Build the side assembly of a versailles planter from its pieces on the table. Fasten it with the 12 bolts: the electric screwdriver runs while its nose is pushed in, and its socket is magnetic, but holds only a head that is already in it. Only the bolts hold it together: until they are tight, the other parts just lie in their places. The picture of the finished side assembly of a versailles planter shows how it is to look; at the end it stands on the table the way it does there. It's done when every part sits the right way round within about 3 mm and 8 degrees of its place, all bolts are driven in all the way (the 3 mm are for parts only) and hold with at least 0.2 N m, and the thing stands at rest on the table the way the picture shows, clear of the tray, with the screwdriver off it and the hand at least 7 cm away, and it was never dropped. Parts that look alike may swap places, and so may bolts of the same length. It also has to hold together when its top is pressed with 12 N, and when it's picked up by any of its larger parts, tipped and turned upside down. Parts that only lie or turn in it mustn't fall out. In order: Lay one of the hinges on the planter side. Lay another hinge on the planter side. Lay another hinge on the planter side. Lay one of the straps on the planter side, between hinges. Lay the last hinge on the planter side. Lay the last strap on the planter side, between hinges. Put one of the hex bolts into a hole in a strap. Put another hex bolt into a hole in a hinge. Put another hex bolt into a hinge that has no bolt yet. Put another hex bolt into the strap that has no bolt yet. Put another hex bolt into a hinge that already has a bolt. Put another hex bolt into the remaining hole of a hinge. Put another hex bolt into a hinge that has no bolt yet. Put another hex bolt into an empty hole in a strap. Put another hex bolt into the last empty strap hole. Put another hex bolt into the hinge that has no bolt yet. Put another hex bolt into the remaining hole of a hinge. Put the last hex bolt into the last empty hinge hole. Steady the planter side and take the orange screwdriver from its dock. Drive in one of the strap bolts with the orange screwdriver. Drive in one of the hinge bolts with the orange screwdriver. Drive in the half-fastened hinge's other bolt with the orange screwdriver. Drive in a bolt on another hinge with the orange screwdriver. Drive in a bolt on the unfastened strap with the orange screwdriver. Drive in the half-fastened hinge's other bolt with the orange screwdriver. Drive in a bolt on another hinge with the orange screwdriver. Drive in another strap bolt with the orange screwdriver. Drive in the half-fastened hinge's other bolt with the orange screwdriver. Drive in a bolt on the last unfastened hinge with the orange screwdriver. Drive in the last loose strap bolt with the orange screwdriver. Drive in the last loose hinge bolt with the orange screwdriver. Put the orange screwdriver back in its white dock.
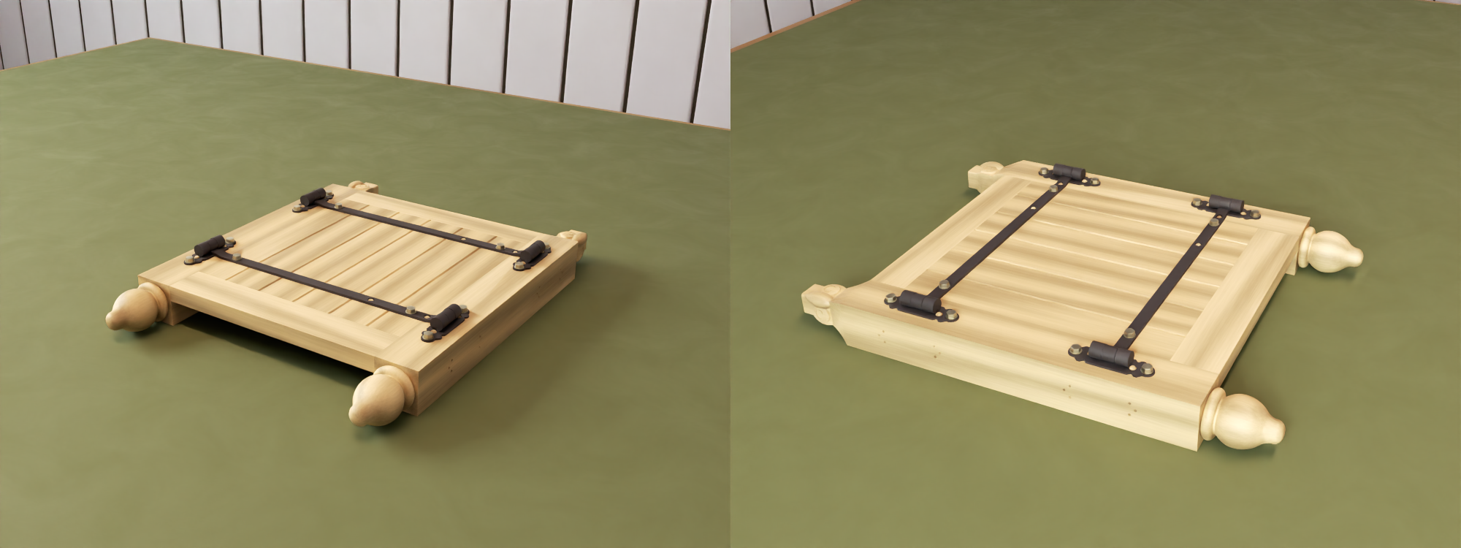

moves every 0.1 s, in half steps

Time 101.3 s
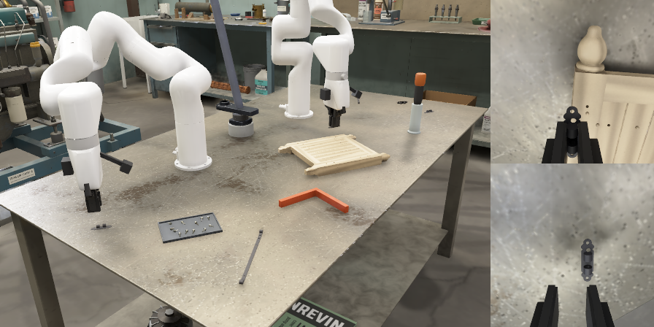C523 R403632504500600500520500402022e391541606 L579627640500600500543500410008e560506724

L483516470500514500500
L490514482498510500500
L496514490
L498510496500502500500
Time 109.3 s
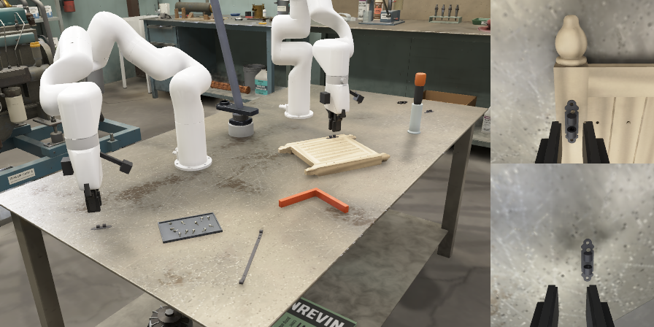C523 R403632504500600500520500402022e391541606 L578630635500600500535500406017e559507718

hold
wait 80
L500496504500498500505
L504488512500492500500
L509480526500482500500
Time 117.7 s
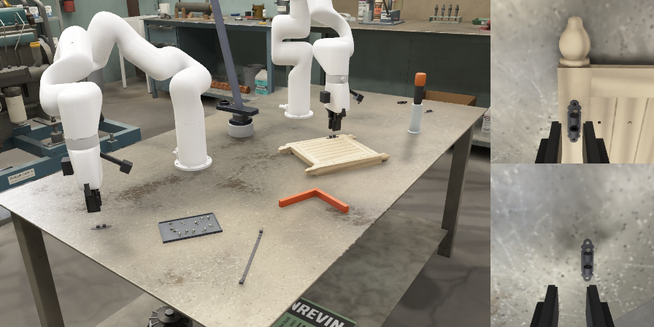C523 R403632504500600500520500402022e391541606 L579629637500600500537500407018e560507720

L515480548500466500500
L524482567500452500500
L532484585500442500500
L538488591500438500500
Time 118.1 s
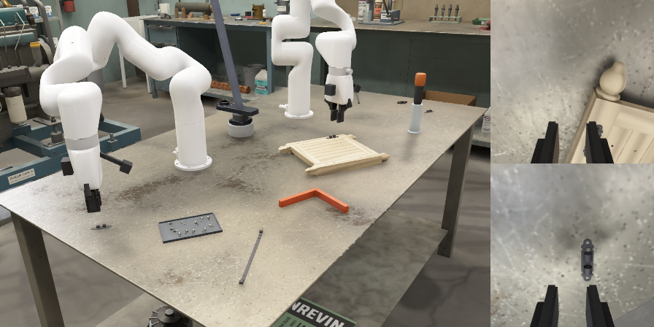C523 R403632504500600500520500402022e391541606 L582625647500600500560500420022e562506736

L544492593500434500500
L546496589502434500500
L552496585502434500500
L558498583502434500500
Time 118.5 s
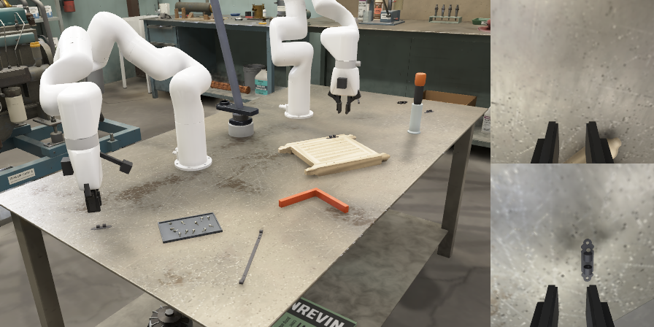C523 R403632504500600500520500402022e391541606 L593623669500600499593500463022e557509754

L564500578500434500500
L568504576502434500500
L574504576502432500500
L576502570502436500500
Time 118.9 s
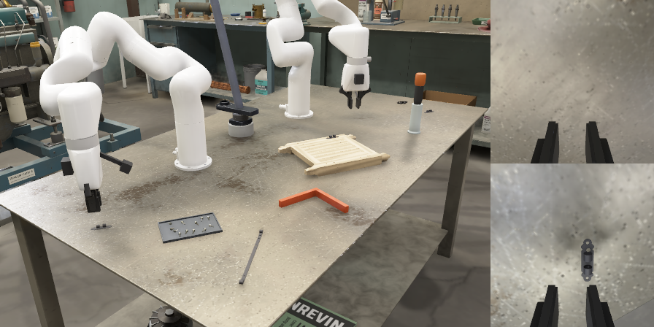C523 R403632504500600500520500402022e391541606 L605624683500600499600500505022e550511758

L582498566502436500500
L590498566502434498500e507488466
L596502564500432498500
L595506560500434500500
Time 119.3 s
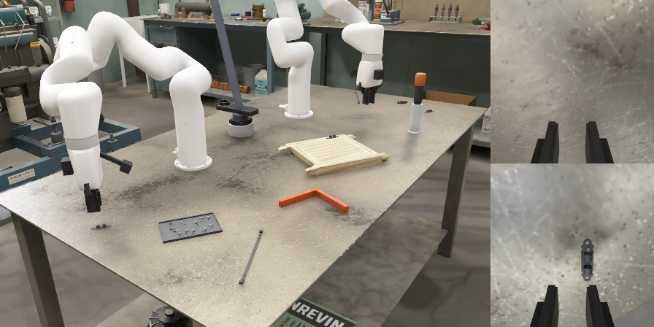C523 R403632504500600500520500402022e391541606 L623624697500600499586500551022e551509751

L597506554502436500500
L603506551502436498500
L603506549502438498500
L603506545500440498500
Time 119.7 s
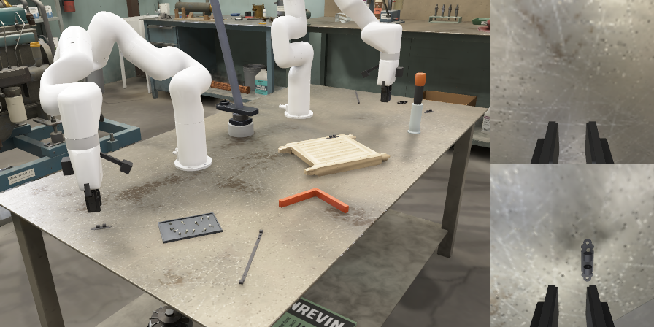C523 R403632504500600500520500402022e391541606 L646625710500600500548500588022e562506736

L605508543500440498500
L603510541500442500500
L609508537502444500500
L607508533502446498500
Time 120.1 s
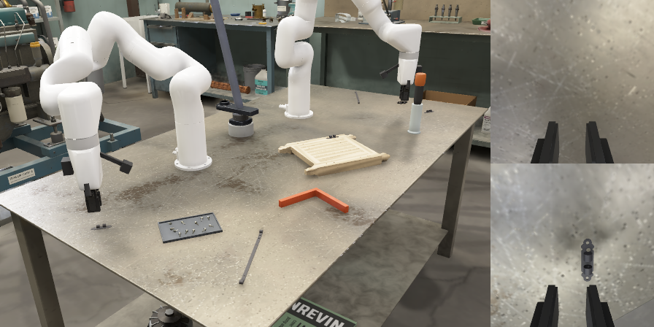C523 R403632504500600500520500402022e391541606 L668627719499600500507500600022e579510719

L605512527500448498500
L593514522500454498500
L574514514500466500500
L556514507500476500500
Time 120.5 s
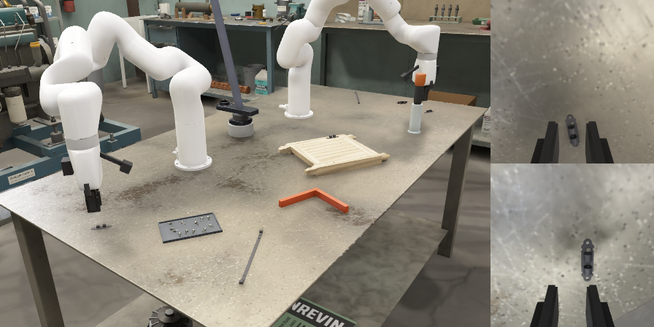C523 R403632504500600500520500402022e391541606 L688630724499600500474500597022e595520710

L538512507500482498500
L528508505500488498500
L518508504500492498500
L510508502
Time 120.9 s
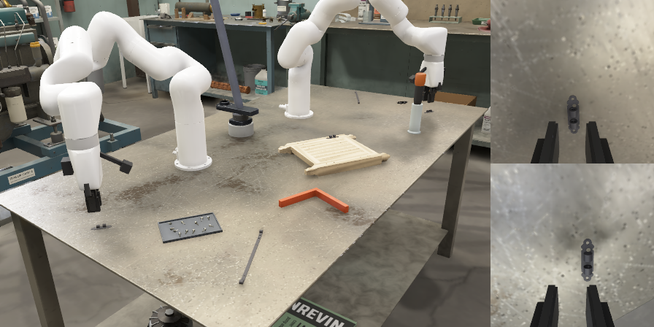C523 R403632504500600500520500402022e391541606 L695632725500600500464500593022e600525708

L504504500500498500500
hold
hold
hold
hold
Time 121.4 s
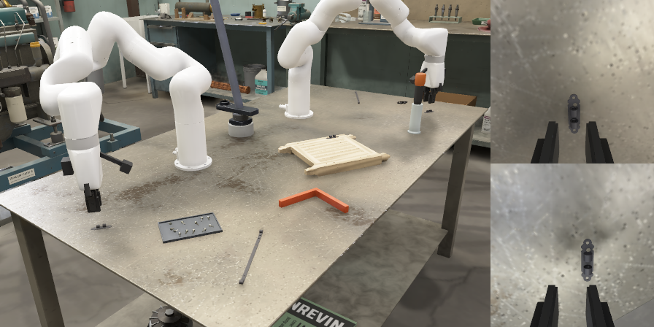C523 R403632504500600500520500402022e391541606 L695632725500600500463500593022e601525708

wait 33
L502504500
L506514504500498500500
L510526508500496500500
L510534508
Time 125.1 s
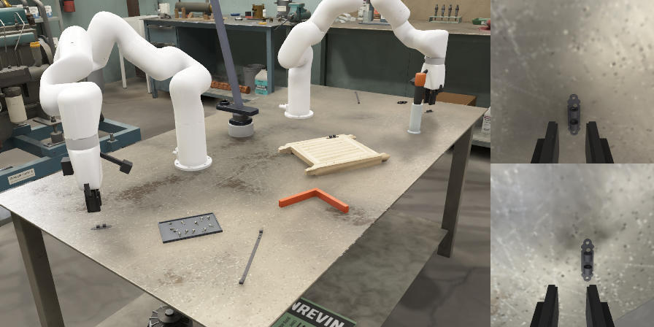C523 R403632504500600500520500402022e391541606 L696635726500600500462500592022e603527708

L508536508500498500500
L504530504
L502520502
L500514502
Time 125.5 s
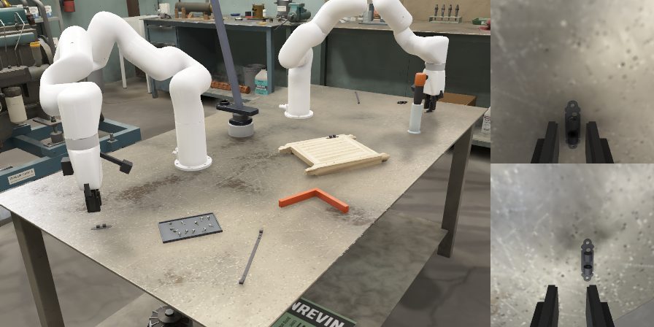C523 R403632504500600500520500402022e391541606 L698641727500600500461500592022e606530708

L498512504
L500508498
hold
L500502498
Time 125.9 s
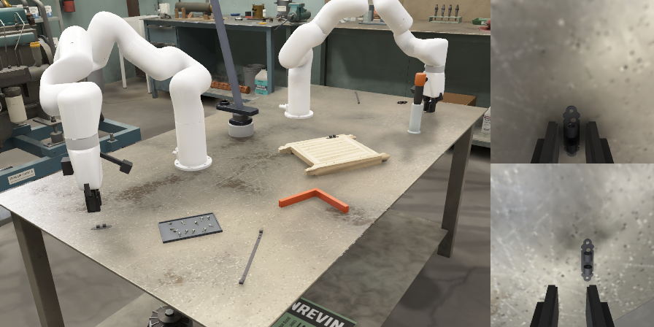C523 R403632504500600500520500402022e391541606 L697643727500600500461500592022e607531708

L500500500500500498478
hold
hold
hold
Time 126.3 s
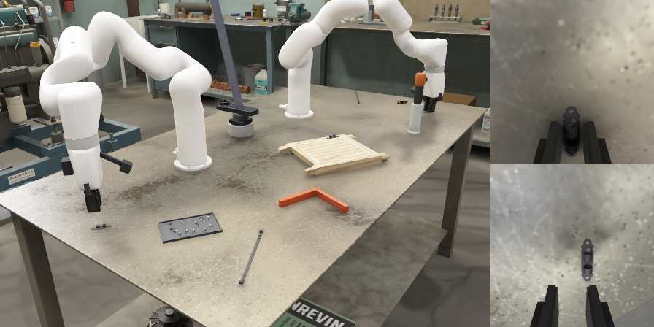C523 R403632504500600500520500402022e391541606 L697643727500600500461500592019e607531707

hold
hold
hold
hold
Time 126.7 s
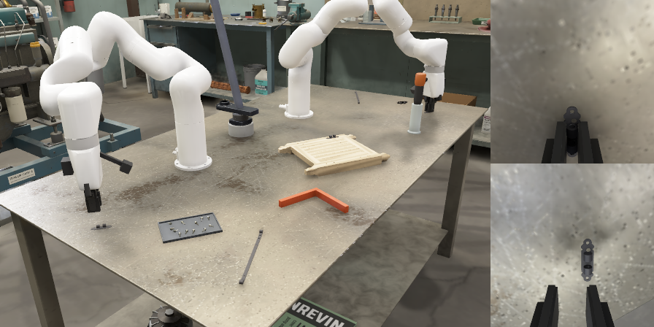C523 R403632504500600500520500402022e391541606 L697643727500600500461500592009e607531707

hold
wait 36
L498492500
L496478498
L482466486
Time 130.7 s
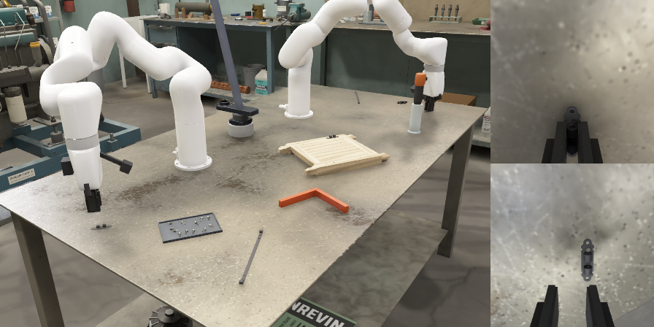C523 R403632504500600500520500402022e391541606 L697641727501600500461500592009e606530708

L459462471e456466489
L435466456
L421468446
L409472440
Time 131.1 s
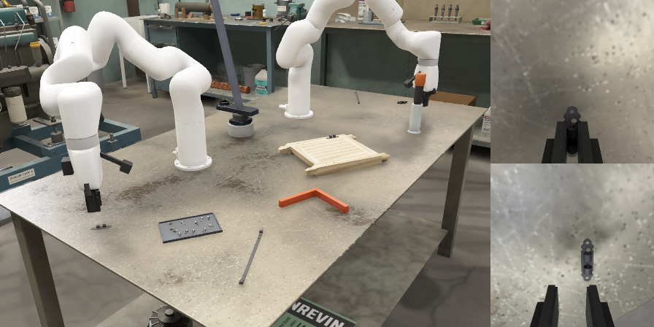C523 R403632504500600500520500402022e391541606 L687635720501600500461500592009e593521707

L406476436
L406480436
L408486438500502502500
L408488436
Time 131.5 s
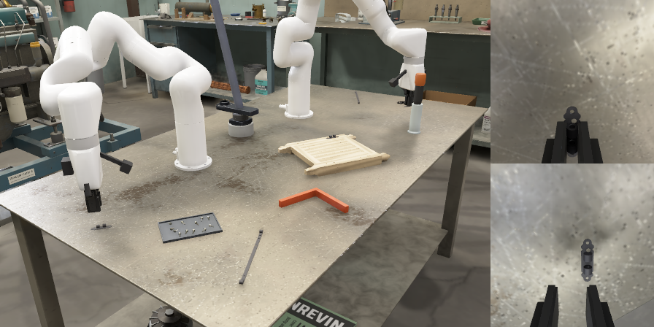C523 R403632504500600500520500402022e391541606 L666629705501600500462501592009e577511714

L408490438
L406488436
L406490436
L406488434
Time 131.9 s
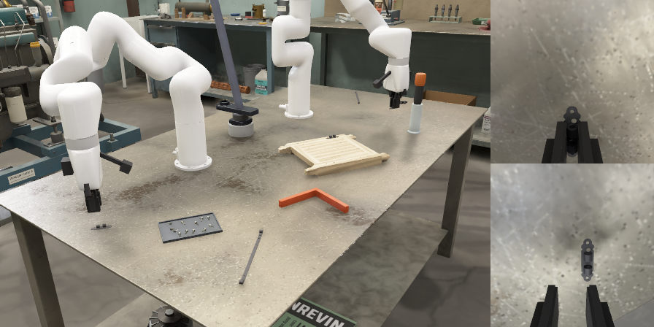C523 R403632504500600500520500402022e391541606 L646627692501600500462500592009e567507729

L404488434
L404488436500502502500
L404490436
L408492438
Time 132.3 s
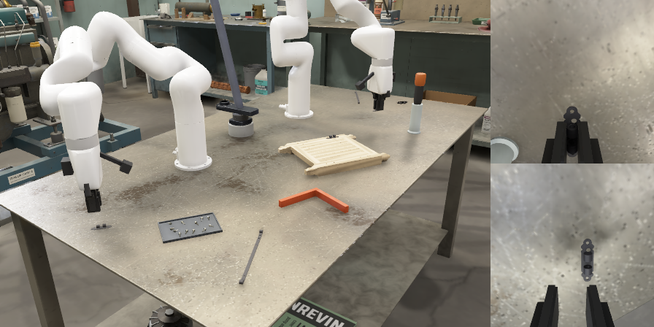C523 R403632504500600500520500402022e391541606 L629625680501600500463500593009e562507739

L404494436
L404498436
L408498436500502500500e500500502
L408500436
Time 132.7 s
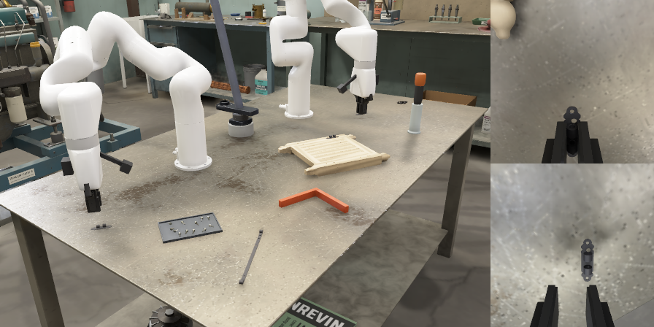C523 R403632504500600500520500402022e391541606 L607624665501600501463500593009e560507741

L406498432
L406500434
L406500438
L407502440
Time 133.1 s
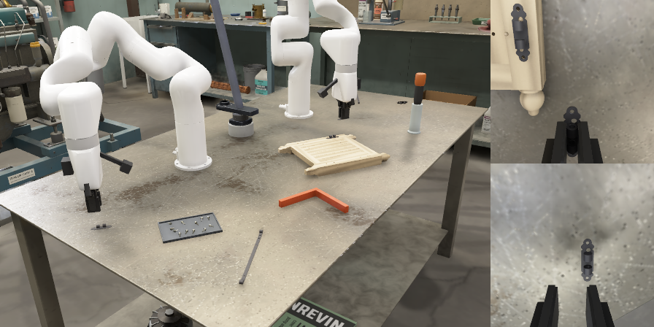C523 R403632504500600500520500402022e391541606 L587624651501600501463500593009e560506736

L408500436
L408502434500502500500
L408506434
L406510434
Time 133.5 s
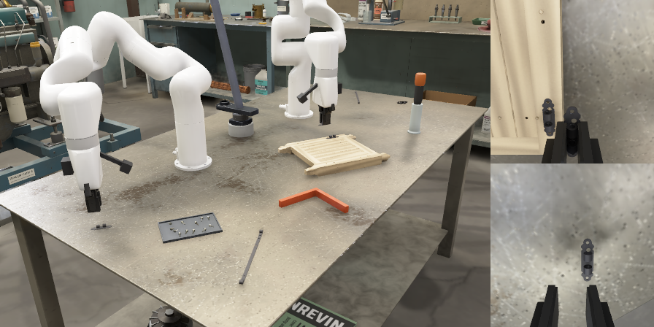C523 R403632504500600500520500402022e391541606 L567625638501600501464499593009e558506725

L412512438
L425514450
L439514459498502500500
L461512473
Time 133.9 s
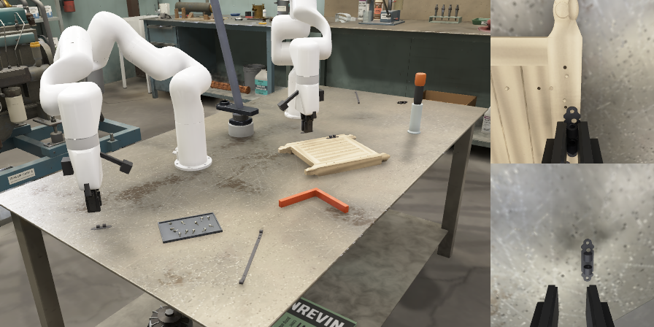C523 R403632504500600500520500402022e391541606 L551627627501600501464500593009e555508714

L472512481
L486512488
L492512494
L498508496
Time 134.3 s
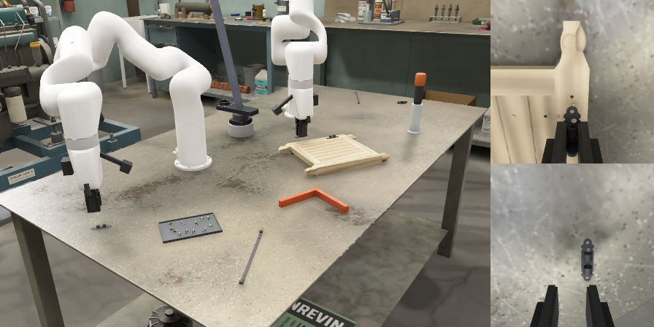C523 R403632504500600500520500402022e391541606 L547630624501600500465500594009e554509710

hold
L500500500
hold
hold
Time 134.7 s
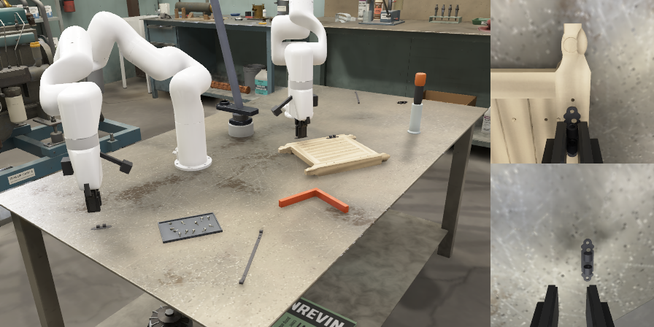C523 R403632504500600500520500402022e391541606 L547631623501600500465500594009e554509709

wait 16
L500502500
L500506500
L500510500
L500510500
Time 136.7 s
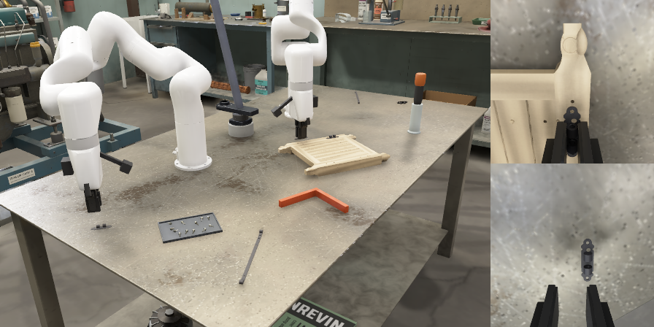C523 R403632504500600500520500402022e391541606 L547632623501600500465500594009e554509709

L500510500
L500510502
L502510502
L502508500
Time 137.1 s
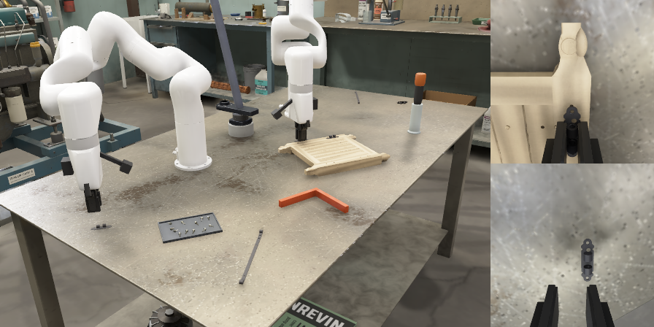C523 R403632504500600500520500402022e391541606 L547633624501600500465500594009e554510707

L502506500
L500504500
L500504500
hold
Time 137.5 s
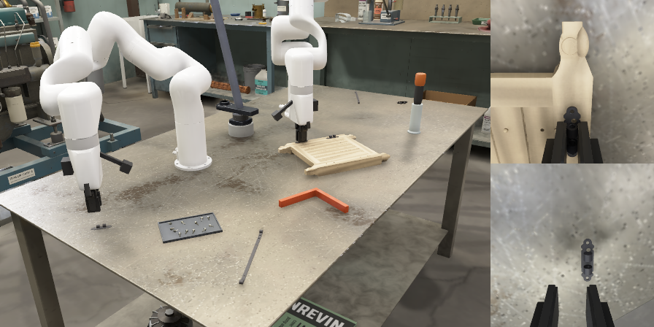C523 R403632504500600500520500402022e391541606 L547635624501600500465500594009e554510706

hold
L500500500
L500502500
hold
hold
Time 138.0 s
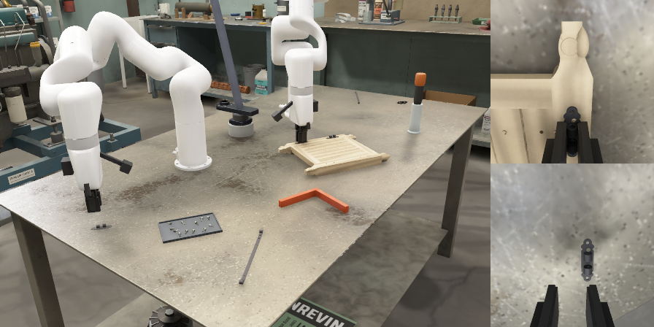C523 R403632504500600500520500402022e391541606 L547635624501600500465500594009e554510706

L500502500
hold
L498504500
L498504500
L500506500
hold
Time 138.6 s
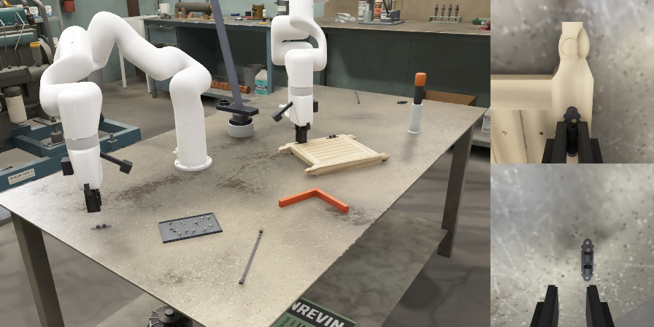C523 R403632504500600500520500402022e391541606 L547636624501600500465500594009e554510706

L500500500
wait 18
L500500500500500500514
L498500500500500500508
hold
hold
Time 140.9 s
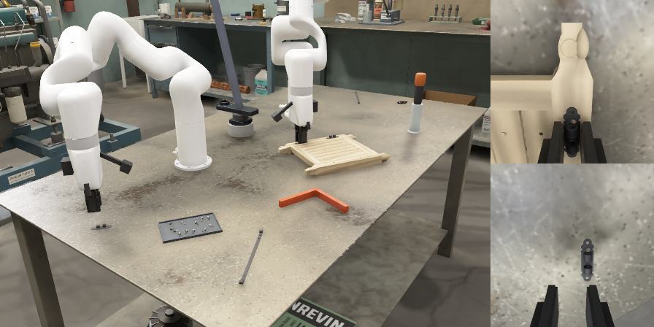C523 R403632504500600500520500402022e391541606 L547636624501600500465500594017e554510706

hold
L500490500
L500478498
L498470496
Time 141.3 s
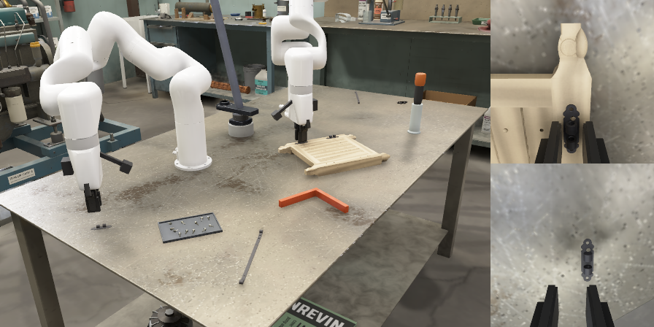C523 R403632504500600500520500402022e391541606 L547634624501600500465500594017e554510707

L496472496
L494480498
L492488496
L492496500
